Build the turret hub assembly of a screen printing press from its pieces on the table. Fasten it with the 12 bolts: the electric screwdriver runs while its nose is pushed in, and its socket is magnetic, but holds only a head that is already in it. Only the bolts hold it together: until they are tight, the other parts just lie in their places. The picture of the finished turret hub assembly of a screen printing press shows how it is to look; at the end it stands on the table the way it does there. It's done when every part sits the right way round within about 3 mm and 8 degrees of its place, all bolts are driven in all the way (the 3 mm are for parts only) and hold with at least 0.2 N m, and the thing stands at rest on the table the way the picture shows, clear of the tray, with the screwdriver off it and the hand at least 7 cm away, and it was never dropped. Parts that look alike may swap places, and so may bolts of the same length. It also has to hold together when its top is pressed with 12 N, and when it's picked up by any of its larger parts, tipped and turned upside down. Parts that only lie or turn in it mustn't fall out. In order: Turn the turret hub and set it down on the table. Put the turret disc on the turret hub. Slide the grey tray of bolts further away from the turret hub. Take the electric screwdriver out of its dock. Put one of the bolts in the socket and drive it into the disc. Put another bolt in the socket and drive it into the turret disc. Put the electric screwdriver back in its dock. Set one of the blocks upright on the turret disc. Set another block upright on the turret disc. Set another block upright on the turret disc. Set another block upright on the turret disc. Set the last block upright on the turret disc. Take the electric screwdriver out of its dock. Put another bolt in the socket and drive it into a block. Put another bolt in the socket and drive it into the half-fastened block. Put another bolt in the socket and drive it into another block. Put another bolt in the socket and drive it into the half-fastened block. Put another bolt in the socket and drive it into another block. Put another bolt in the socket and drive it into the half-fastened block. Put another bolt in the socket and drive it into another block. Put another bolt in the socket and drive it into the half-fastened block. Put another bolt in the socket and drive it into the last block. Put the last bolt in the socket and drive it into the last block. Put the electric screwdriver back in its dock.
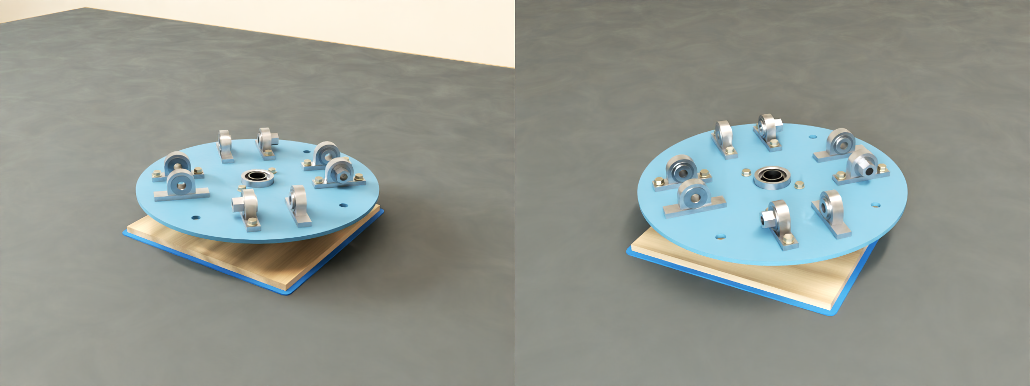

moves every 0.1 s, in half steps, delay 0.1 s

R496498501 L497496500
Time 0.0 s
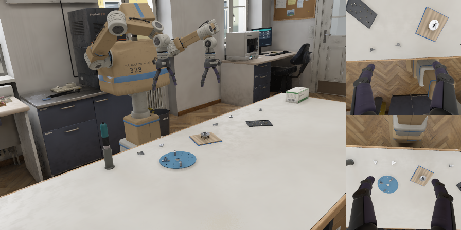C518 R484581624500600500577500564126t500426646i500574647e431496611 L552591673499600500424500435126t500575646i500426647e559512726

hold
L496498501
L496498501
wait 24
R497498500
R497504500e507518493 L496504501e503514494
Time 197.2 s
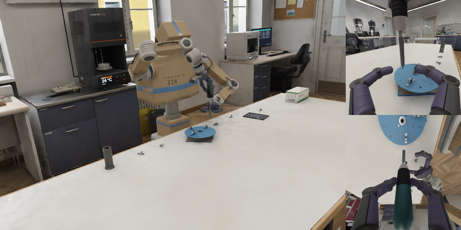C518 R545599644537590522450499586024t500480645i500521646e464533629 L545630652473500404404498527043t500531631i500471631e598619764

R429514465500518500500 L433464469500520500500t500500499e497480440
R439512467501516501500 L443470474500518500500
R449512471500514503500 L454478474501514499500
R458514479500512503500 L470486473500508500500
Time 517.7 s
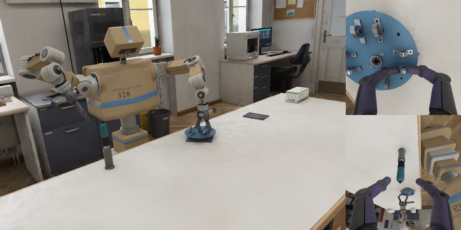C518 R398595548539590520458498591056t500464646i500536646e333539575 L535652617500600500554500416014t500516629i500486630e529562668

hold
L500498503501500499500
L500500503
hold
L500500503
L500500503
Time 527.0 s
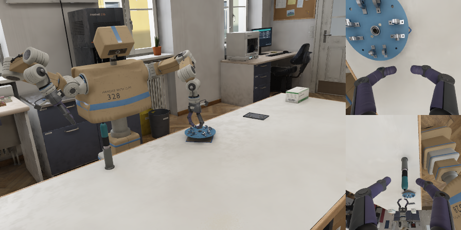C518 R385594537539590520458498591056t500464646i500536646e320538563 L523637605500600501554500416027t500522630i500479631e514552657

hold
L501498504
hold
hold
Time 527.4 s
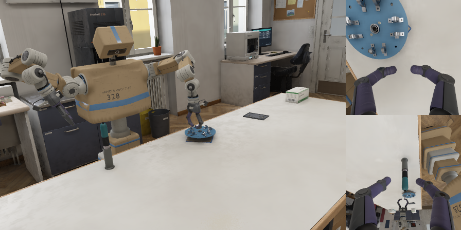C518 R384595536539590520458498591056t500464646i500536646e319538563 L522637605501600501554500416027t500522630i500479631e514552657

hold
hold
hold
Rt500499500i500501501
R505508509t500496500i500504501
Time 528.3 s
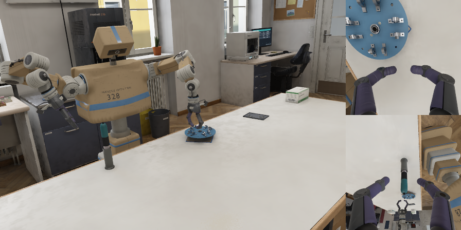C518 R387600539539590520458498591063t500460646i500540647e318543562 L522637605501600501554500416027t500522630i500479631e514552657

R530566529
R529560528497502500500
R530550527
R529538522
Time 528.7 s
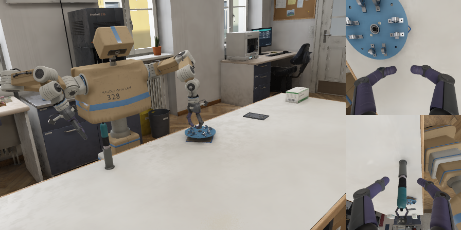C518 R393615545537591518459499591064t500460646i500540647e318551558 L522637605501600501554500416027t500522630i500479631e514552657

R526526517e519512485
R522518512
R515510510
R508502506e509506492
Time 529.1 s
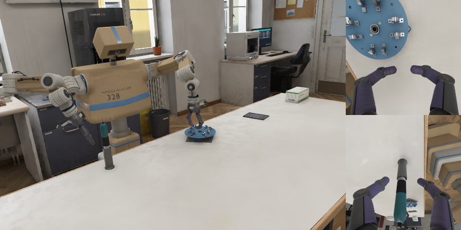C518 R399623548537591518459499591064t500460646i500540647e321553556 L522637605501600501554500416027t500523630i500479631e514552657

hold
R500498503
hold
hold
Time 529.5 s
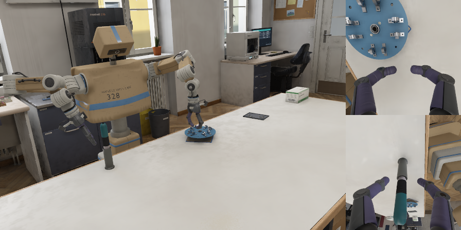C518 R400623549537591517459499591064t500460646i500540647e321554555 L522637605501600501554500416027t500523630i500479631e514552657

hold
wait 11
R508500506t500505500i500495500
R524504511
R535506514t500505500i500495500
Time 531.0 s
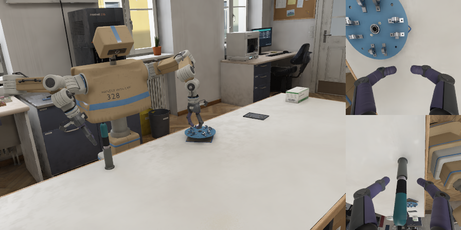C518 R401624549537591518459499591059t500462646i500538647e322554555 L522637605501600501554500416027t500522630i500479631e514552657

R535504514t500503499i500496499
R529502514500498500500t500510498i500485497
R524500511t500517496i500476494
R519498509t500499501i500502501
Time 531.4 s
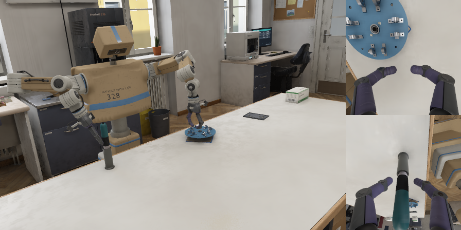C518 R408625551537591518458499591040t500471645i500527645e328552552 L522637605501600501554500416027t500522630i500479631e514552657

R518498511i500510502
R517498509t500490502
R515496508
R512496508
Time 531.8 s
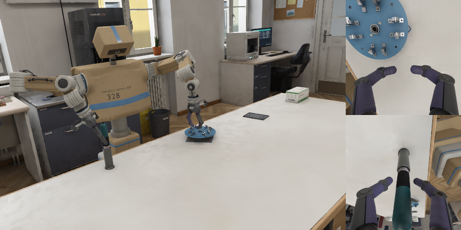C518 R412626553537591518458499591048t500467646i500531646e332551551 L522637605501600501554500416027t500522630i500479631e514552657

hold
hold
hold
hold
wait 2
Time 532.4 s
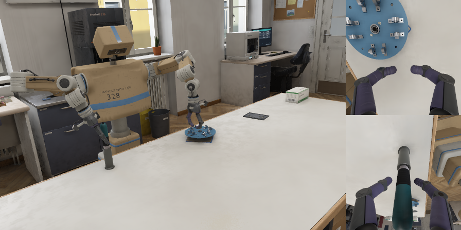C518 R413626553537591518458499591050t500466646i500533646e333551551 L522637605501600501554500416027t500522630i500479631e514552657

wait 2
Rt500505500i500495500
hold
Rt500505500
Rt500505500i500496500
Rt500505500i500496500
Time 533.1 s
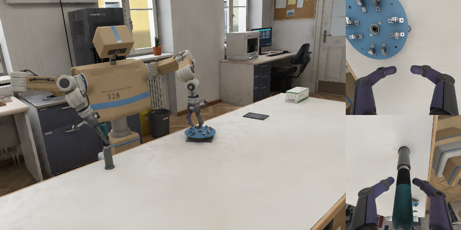C518 R413626553537591518458499591040t500472646i500528646e333551551 L522637605501600501554500416027t500522630i500479631e514552657

Rt500505500i500496500
Rt500505500i500496500
Rt500505500i500496500
Rt500505500i500496500
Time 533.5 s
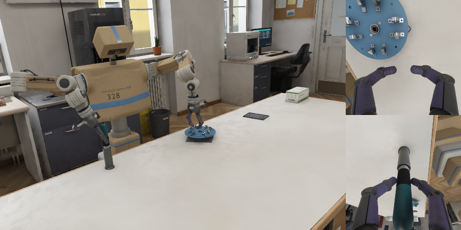C518 R413626553537591518458499591030t500478646i500524646e333551551 L522637605501600501554500416027t500522630i500479631e514552657

Rt500505498i500494498
Rt500516493i500477491
Rt500525487i500463481
Rt500528485i500459477
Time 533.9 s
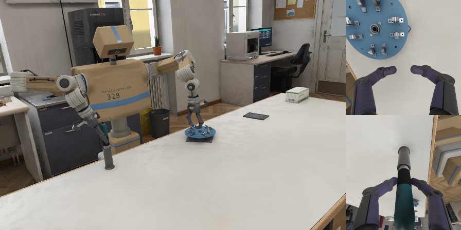C518 R413626553537591518458499591025t500480645i500522646e333551551 L522637605501600501554500416027t500522630i500479631e514552657

Rt500528486i500459477
Rt500527487
Ri500458477
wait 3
R500486503
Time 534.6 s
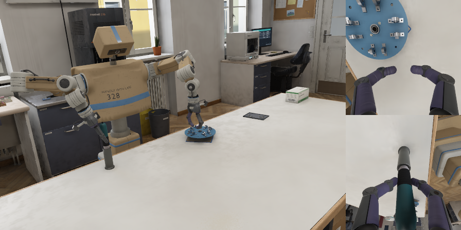C518 R413626553537591518458499591024t500482645i500522646e333551551 L522637605501600501554500416027t500522630i500479631e514552657

R499470501
R500456503
R500446503
R500434503
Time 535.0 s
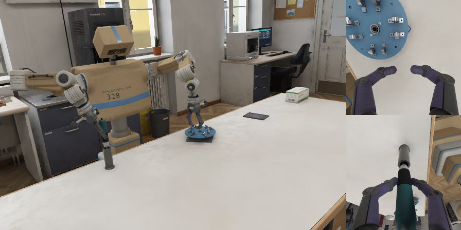C518 R413620553537591518458499591024t500481645i500522646e332549551 L522637605501600501554500416027t500522630i500479631e514552657

R500422503e505462514
R500420503
R500428503
R501440504
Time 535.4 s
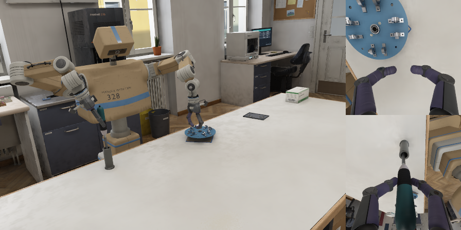C518 R413604553537591518459499591024t500481645i500522646e332543554 L522637605501600501554500416027t500523630i500479631e514552657

R503452503
R503464503
R501474504
R500484503
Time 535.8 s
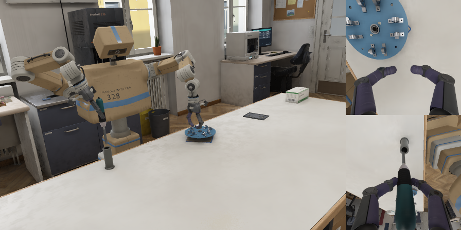C518 R413595553537591518458499591024t500481645i500522646e334538556 L522637605501600501554500416027t500522630i500479631e514552657

hold
hold
hold
Ri500458476
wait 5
B500501500
Rt500526487 B500507500
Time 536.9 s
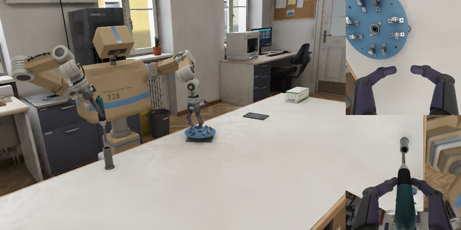C518 R413594553537591518458499591024t500481645i500522646e334537557 L522637605501600501554500416027t500522630i500479631e514552657

B500516500
B500524500
B500533500
B500541500
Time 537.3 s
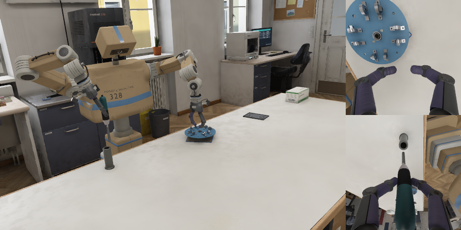C518 R418594557537591518458499591024t500481645i500522646e339537561 L527637609501600501554500416027t500522630i500479631e519552661

B500550500
B500555500
B500561500
B499564500
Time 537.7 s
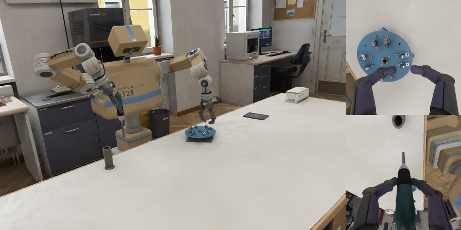C518 R434594570537591518458499591024t500481645i500522646e355537574 L543637622501600501554500416027t500522630i500479631e535552674

B499569500
B500570500
B500571500
B500567501
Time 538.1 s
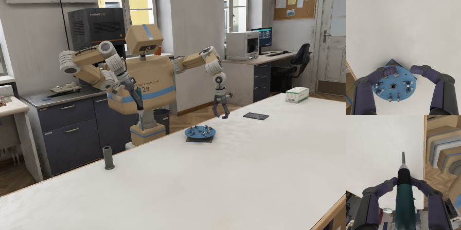C518 R456594589537591518458499591024t500481645i500522646e377537593 L565637641501600501554500416027t500523630i500479631e557552693

R496496501 B500565500
B499563500
Rt500526488 B499559500
B500553500
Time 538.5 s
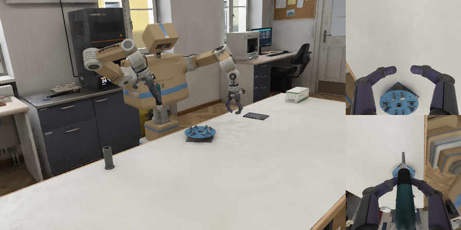C518 R481594609537591518458499591024t500481645i500522646e403537615 L590637661501600501554500416027t500522630i500479631e583552715

B500545500
B500536500
Rt500527487 B500528500
B500519500
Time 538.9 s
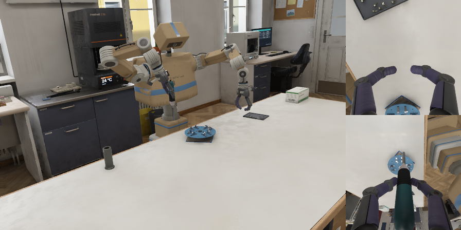C518 R494594620537591518458499591024t500481645i500521646e414537623 L603638672500600501554500416027t500522630i500479631e594552723

B500510500
hold
hold
hold
